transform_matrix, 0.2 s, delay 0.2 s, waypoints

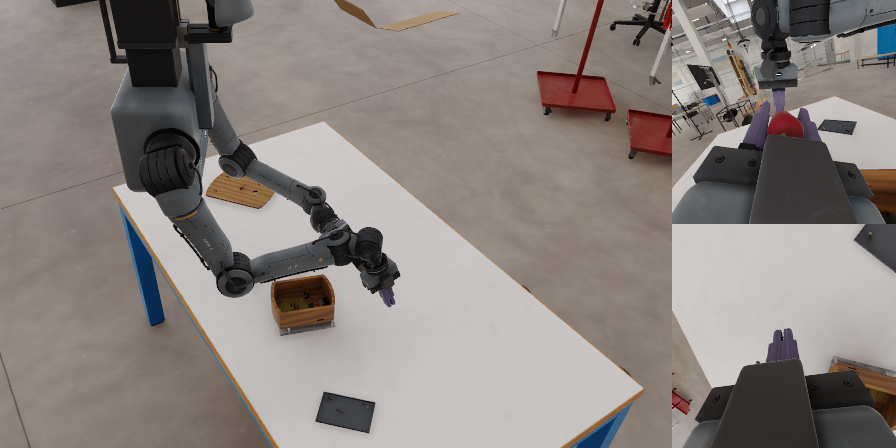R 588 -257 971, 32 -9 -94, -85 -46 -24, 2. L 490 -100 1015, 33 -93 18, -80 -38 -47, 39. Base. Camera 326 -1477 2277, 7 76 -64, 100 -7 3
right matrix: 0.417 -0.852 0.316 0.588 -0.881 -0.465 -0.089 -0.257 0.223 -0.241 -0.945 0.971; gripper: 0.002
left matrix: -0.499 -0.801 0.331 0.490 -0.009 -0.378 -0.926 -0.100 0.866 -0.465 0.182 1.015; gripper: 0.039
base: 0.000 0.000 0.000

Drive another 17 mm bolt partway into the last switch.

right matrix: 0.415 -0.855 0.310 0.587 -0.883 -0.461 -0.089 -0.256 0.220 -0.237 -0.946 0.972; gripper: 0.000
left matrix: -0.496 -0.801 0.336 0.489 -0.010 -0.381 -0.925 -0.102 0.868 -0.462 0.181 1.014; gripper: 0.000
